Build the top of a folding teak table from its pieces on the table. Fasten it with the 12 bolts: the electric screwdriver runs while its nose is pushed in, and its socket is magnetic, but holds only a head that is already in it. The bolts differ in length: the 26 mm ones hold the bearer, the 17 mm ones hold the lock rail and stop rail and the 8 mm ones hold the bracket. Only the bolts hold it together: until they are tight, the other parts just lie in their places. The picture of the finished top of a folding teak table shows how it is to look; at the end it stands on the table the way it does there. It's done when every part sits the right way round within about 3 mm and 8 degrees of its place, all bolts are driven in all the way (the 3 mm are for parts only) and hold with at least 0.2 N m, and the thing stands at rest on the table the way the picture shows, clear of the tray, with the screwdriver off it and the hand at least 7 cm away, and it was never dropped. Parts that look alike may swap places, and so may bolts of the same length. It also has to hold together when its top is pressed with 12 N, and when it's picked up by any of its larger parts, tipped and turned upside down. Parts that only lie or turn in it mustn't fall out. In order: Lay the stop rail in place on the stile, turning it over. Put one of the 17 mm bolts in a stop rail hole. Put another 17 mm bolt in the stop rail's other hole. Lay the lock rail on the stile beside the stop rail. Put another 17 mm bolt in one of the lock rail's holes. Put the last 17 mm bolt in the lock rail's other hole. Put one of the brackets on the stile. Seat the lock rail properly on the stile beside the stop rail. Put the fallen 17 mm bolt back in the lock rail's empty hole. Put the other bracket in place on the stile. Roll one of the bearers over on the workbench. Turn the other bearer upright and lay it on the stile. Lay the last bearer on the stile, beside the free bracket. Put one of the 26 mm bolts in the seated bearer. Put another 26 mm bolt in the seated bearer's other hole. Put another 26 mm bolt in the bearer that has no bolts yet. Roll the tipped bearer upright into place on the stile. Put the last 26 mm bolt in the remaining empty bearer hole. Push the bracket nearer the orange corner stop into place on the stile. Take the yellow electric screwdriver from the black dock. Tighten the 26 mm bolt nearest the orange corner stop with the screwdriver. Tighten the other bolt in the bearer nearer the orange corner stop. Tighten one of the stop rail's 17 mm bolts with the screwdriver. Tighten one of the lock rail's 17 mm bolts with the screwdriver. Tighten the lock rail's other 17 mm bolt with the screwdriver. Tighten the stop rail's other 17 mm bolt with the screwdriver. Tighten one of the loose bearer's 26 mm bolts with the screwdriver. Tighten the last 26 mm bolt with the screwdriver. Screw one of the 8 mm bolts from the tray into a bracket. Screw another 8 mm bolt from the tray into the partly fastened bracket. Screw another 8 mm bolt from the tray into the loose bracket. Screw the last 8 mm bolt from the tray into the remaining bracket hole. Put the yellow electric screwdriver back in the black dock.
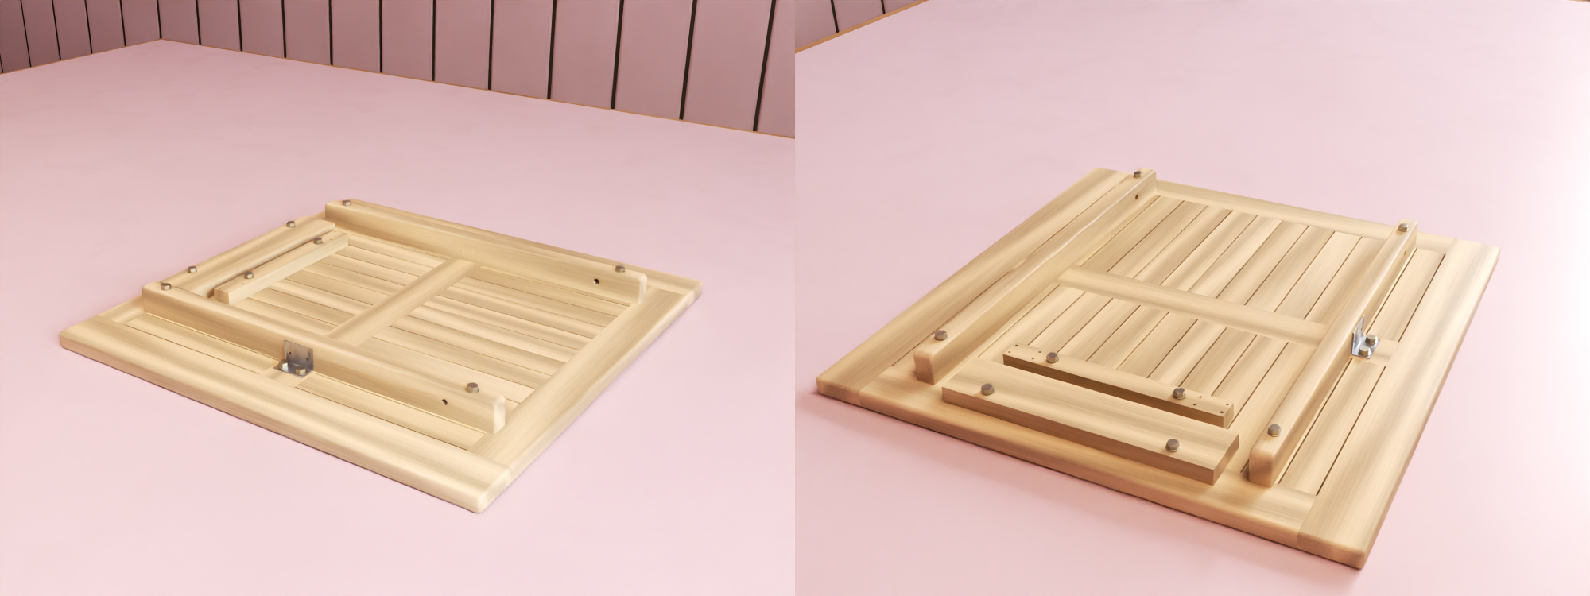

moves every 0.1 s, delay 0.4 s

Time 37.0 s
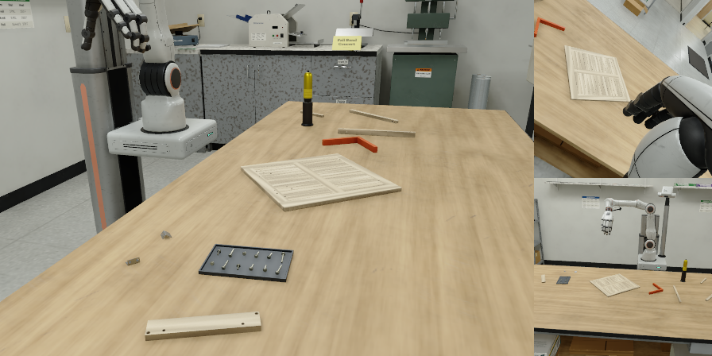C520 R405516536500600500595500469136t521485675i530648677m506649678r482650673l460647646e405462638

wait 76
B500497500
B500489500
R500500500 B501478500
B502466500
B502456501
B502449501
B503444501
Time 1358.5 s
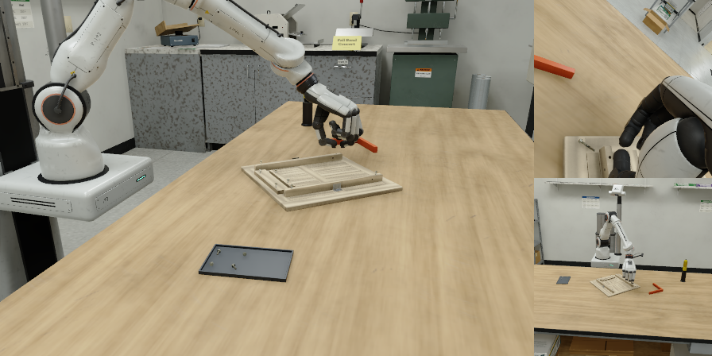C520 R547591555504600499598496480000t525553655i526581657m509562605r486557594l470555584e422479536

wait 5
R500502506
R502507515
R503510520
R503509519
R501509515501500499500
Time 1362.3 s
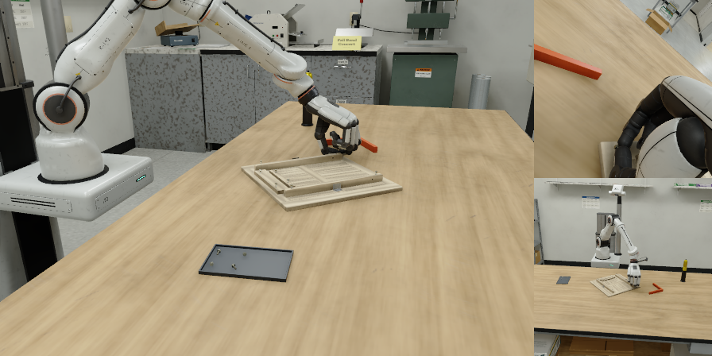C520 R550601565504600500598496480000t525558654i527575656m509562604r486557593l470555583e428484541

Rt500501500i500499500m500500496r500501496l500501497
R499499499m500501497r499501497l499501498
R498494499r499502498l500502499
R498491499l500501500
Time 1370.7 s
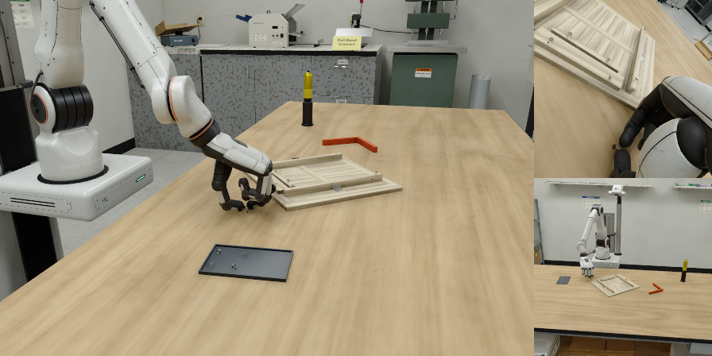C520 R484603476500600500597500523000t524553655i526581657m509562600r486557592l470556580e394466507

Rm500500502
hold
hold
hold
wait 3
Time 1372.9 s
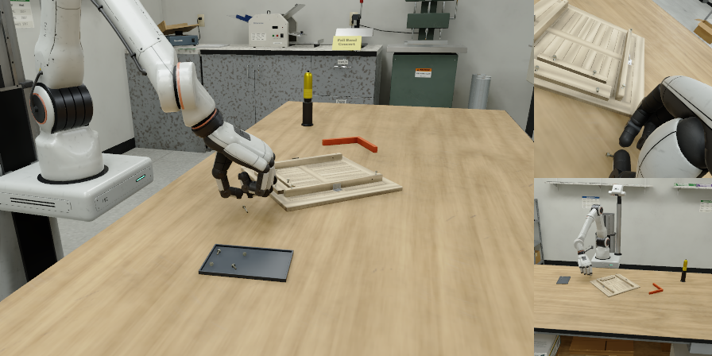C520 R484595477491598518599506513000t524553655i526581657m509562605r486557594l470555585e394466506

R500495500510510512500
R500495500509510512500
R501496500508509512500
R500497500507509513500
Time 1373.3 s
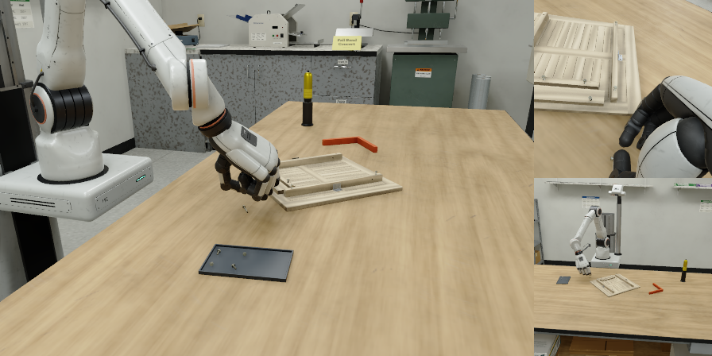C520 R484592477482592535598518503000t524553655i526581657m509562605r486557594l470555585e398469502

R500497501506510514500
R500497501506511513500
R500498501505510513500
R499498501504510514500
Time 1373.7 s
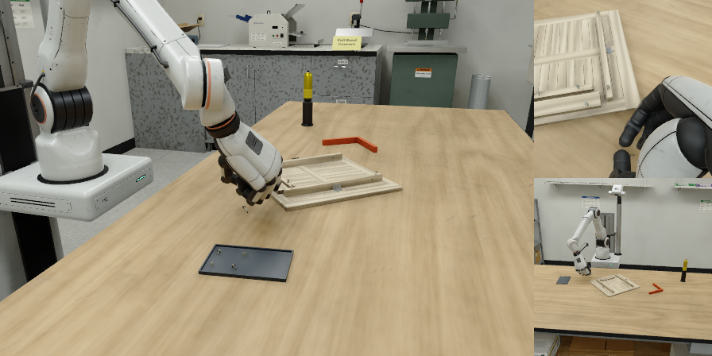C520 R484590478472580553592539491000t524553655i526581657m509562605r486557594l470555585e402471498

R500498501503511514500
R500498501502511513500
R499498501501510513500
R498498502500511514500
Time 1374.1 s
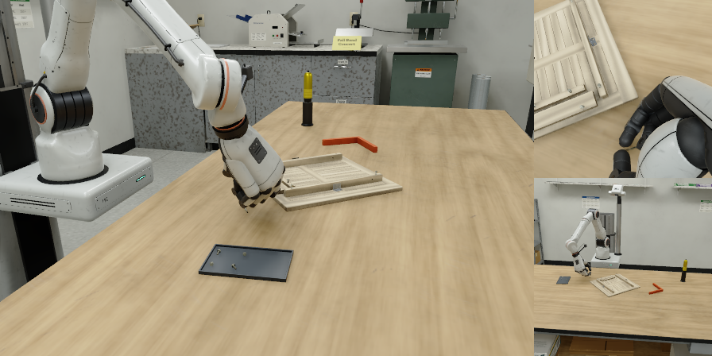C520 R483589479466568565579558480000t524553655i526581657m509562605r486557594l470555585e407474495

R498499502500511514500
R499498502499511514500
R499498502499511514500
R498498502498511513500
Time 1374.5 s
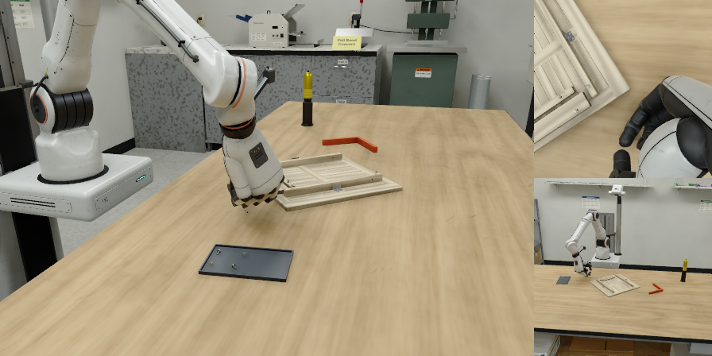C520 R483587480465559573561574470000t524553655i526581657m509562605r486557594l470555585e410476494

R498499502497511513500
R498499502496511512500
R498499502496511512500
R498498502495512512500
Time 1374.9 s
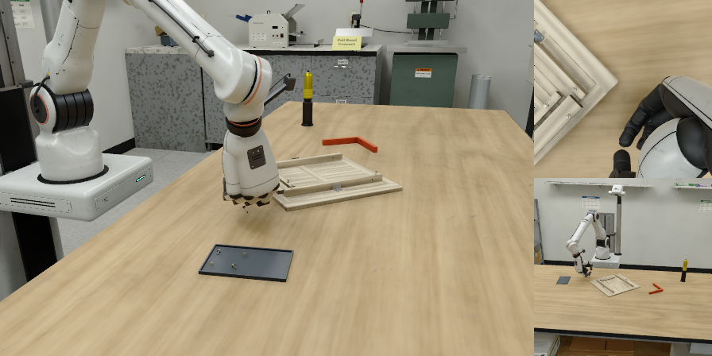C520 R483587481467553578540583461000t524553655i526581657m509562605r486557594l470555585e412477494

R499499502494512512500
R498499503494511512500
R498499503494511511500
R498499503493512511500
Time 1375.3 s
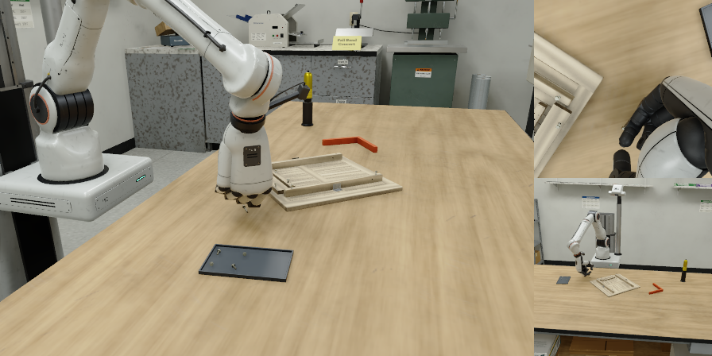C520 R483586482473551581512586450000t524553655i526581657m509562605r486557594l470555585e414478495

R498499503492512511500
R498499503492511510500
R498499503491511510500
R498499503491512509500
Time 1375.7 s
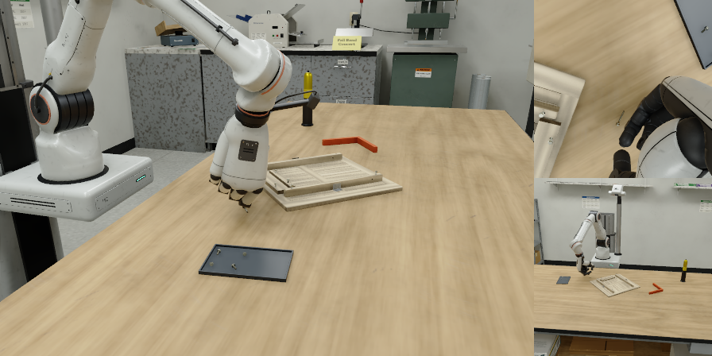C520 R483586483479555581487580442000t524553655i526581657m509562605r486557594l470555585e415478497

R498499504491512509500
R497499504490512509500
R498500503489511508500
R498500504489511507500
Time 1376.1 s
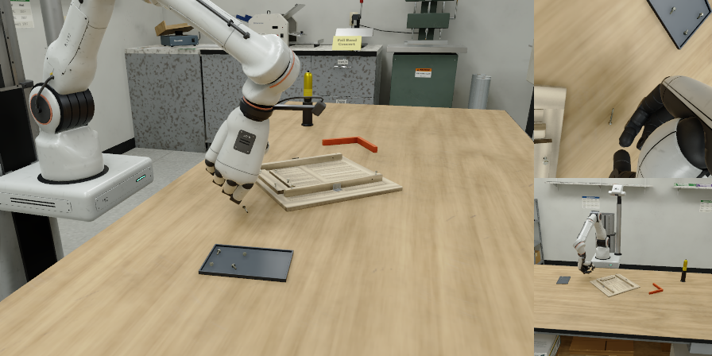C520 R482587483485563576464568436000t524553655i526581657m509562605r486557594l470555585e416478500

R498500504489512507500
R498500504489512507500
R498501504489511507500
R498501504488511506500
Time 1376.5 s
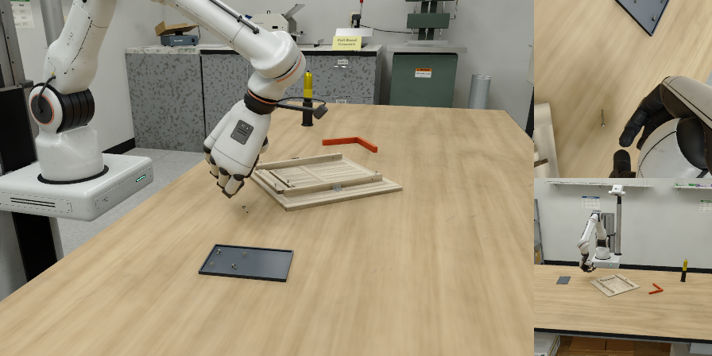C520 R482587484490572569446554436000t524553655i526581657m509562605r486557594l470555585e417477503

R498501504487512505500
R498500504488512505500
R499501504488511504500
R499502504487511504500
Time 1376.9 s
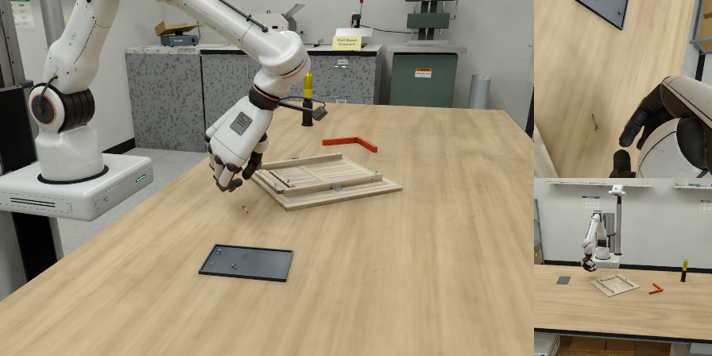C520 R482588485494583555428534440000t524553655i526581657m509562605r486557594l470555585e418477506

R498502505487511504500
R498502505486511503500
R499502505486511502500
R499503505486511502500
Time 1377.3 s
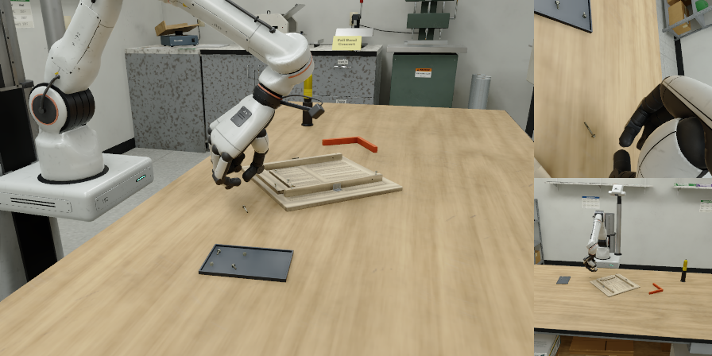C520 R482589486497592538416518449000t524553655i526581657m509562605r486557594l470555585e419477509

R498504505487511502500
R498504504488509502500
R499504503490507501500
R500503502494505500500
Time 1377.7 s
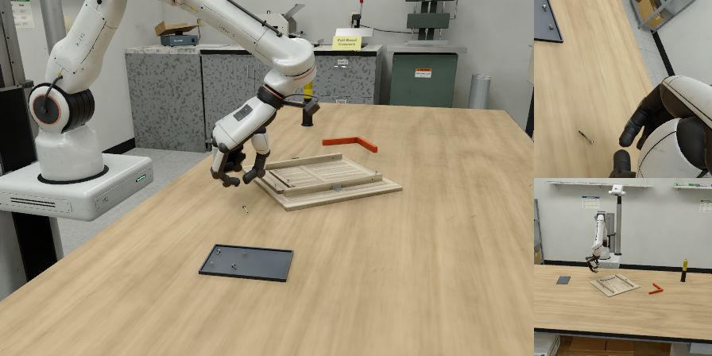C520 R482591487498598518408505462000t524553655i526581657m509562605r486557594l470555585e422478512

R499501501496504500500
hold
hold
hold
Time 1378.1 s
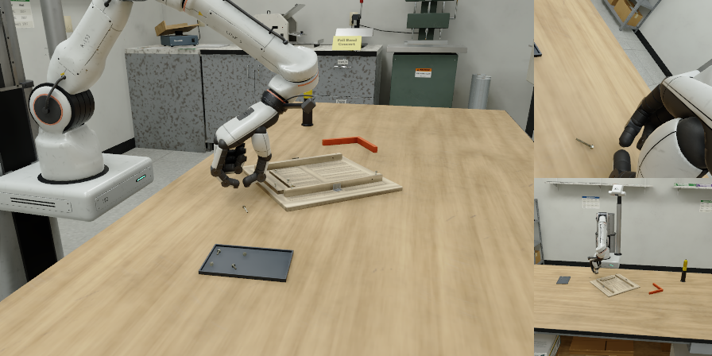C520 R481593488497600501403497474000t524553655i526581657m509562605r486557594l470555585e425480515

hold
hold
hold
hold
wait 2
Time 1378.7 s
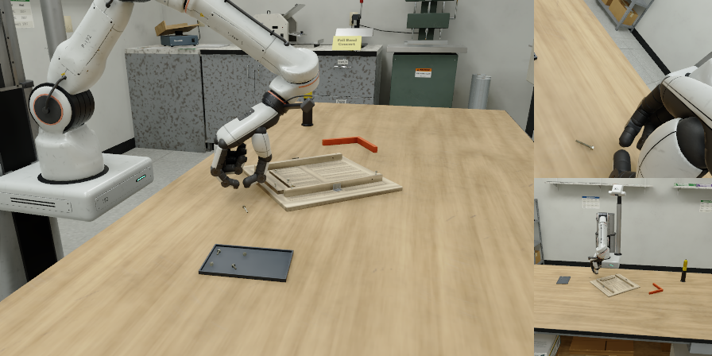C520 R481593488496600499403496477000t524553655i526581657m509562605r486557594l470555585e425480515

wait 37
R497499502501496498500
R494499503501491497500
R494499502500492497500
R497499501
hold
hold
hold
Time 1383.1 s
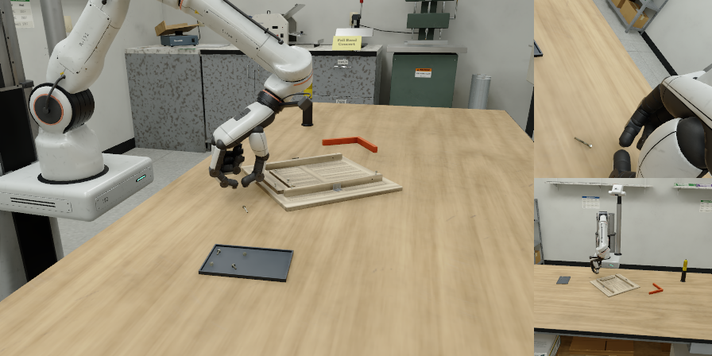C520 R480593488499600500404499471000t524553655i526581657m509562605r486557594l470555585e423478516

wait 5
R500501497
R503505490
R505509483501500500500
R506510480
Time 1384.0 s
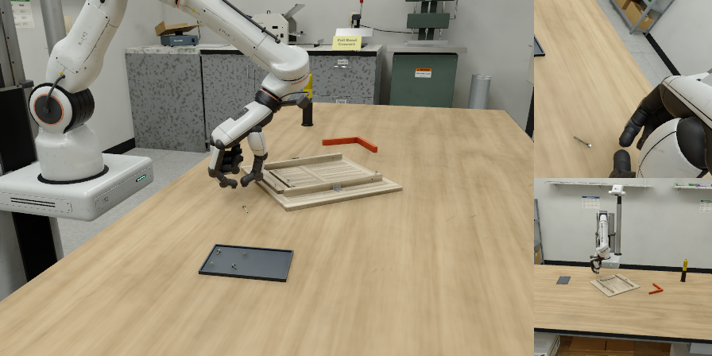C520 R480593489500600499405500468000t524553655i526581657m509562605r486557594l470555585e421477517

R505510481
R503510488
R501509493
R500507497
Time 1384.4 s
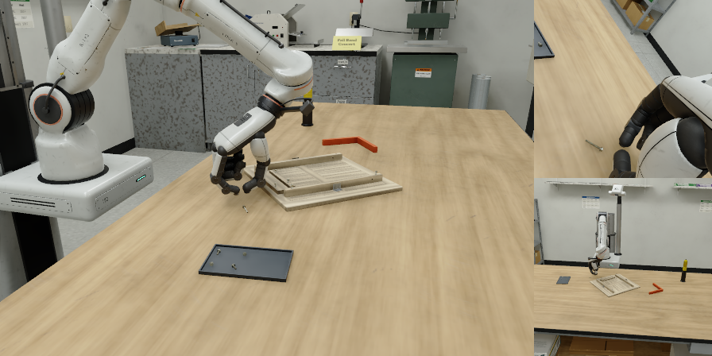C520 R482596484500600500405500468000t524553655i526581657m509562605r486557594l470555585e423479515

R499506499
hold
hold
hold
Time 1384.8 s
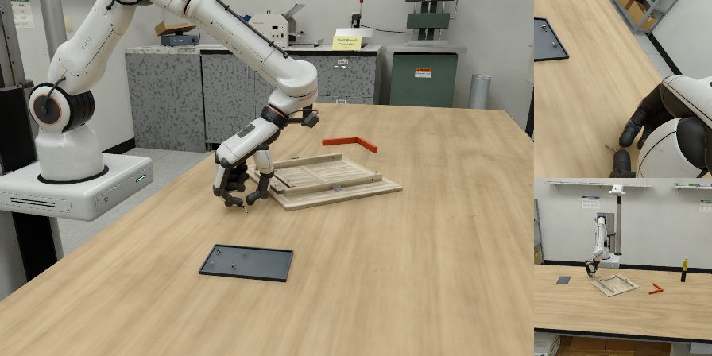C520 R483601479500600500405500468000t524553655i526581657m509562605r486557594l470555585e427482512

hold
hold
hold
R500501500
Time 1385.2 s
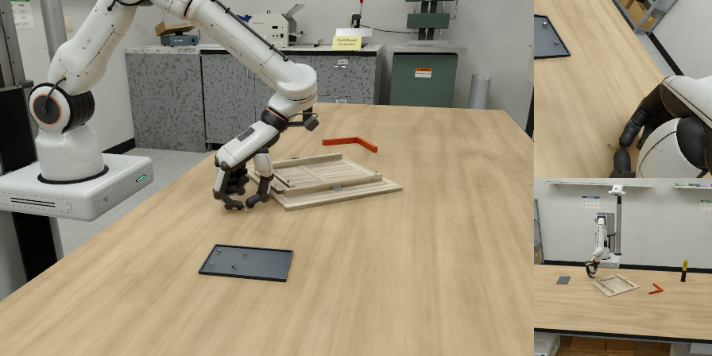C520 R483602479500600500405500468000t524553655i526581657m509562605r486557594l470555585e428483512

R500502500
R499502500
R499502500
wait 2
Ri500500501
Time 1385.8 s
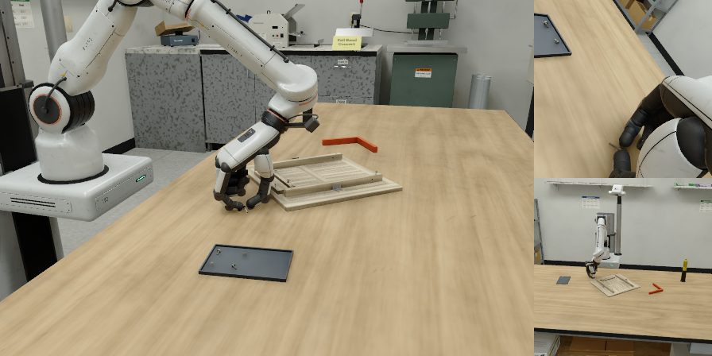C520 R484603479500600500405500468000t524553655i526581656m509562605r486557594l470555585e428483512

Rt500503500i500498501
Rt500505500i500496501
R499502500
Rt500504500i500496501
R499501500t500499500i500500501
Rt500502498i500498499m500500498r500500498l500501498
Rt501504498i501497499m500499495r500500496l501501496
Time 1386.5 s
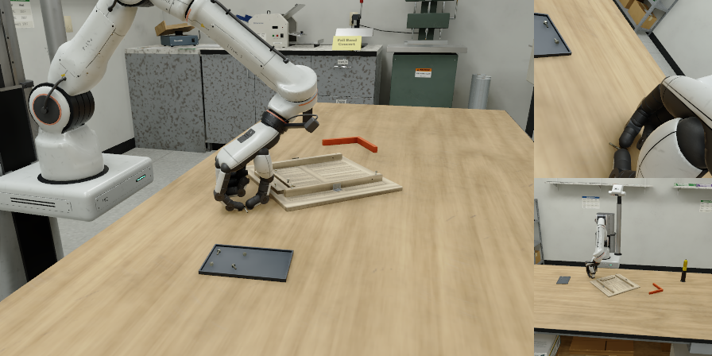C520 R483603479500600500405500468000t524555655i526579656m509562605r486557594l470555585e428483512

Rt501504498r500500496
Rm500500495r500500496l501501496
Rm500500495r500500496l500501497
Rr500500496l500500497
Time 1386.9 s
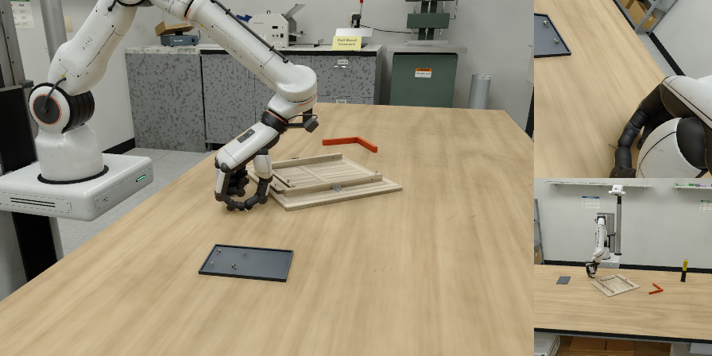C520 R483603479500600500405500468000t524557655i526576656m509562605r486557594l470555584e428483512

R500499500m500500496r500501496l500501497
R500497500m500501496r500501496l500501497
R499493500t500502499
R499488500i500499499r500502498
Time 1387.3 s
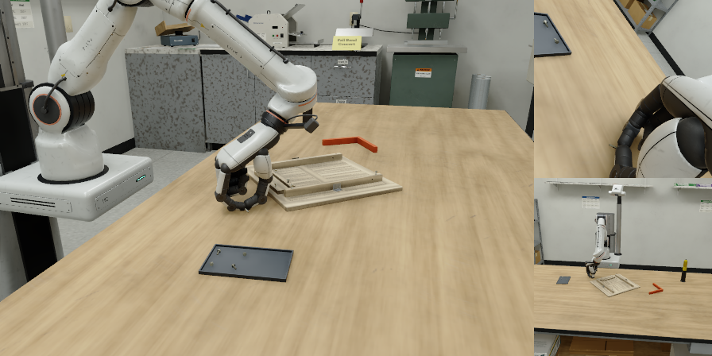C520 R483603479500600500405500468000t525559654i527575656m509562598r486557588l470557579e428483512

R499485500
R499484500m500500501
R499489500
R499495500
